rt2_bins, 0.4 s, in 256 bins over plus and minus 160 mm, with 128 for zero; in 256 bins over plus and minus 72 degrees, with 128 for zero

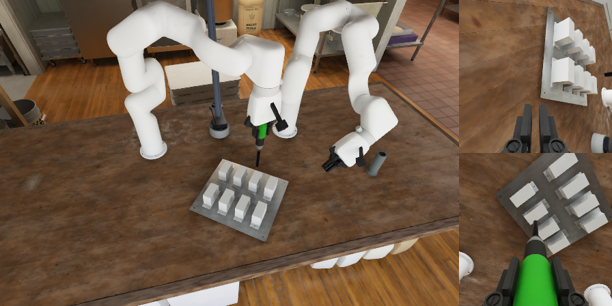R 372 77 1069, 0 0 -100, 28 -96 0, 34. L 427 351 884, 17 -78 -60, -35 -61 71, 8. Camera 989 -171 1624, -68 16 -71, 22 98 0

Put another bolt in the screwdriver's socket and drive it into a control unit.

0 91 101 127 128 129 155 255 113 161 131 136 150 155 229
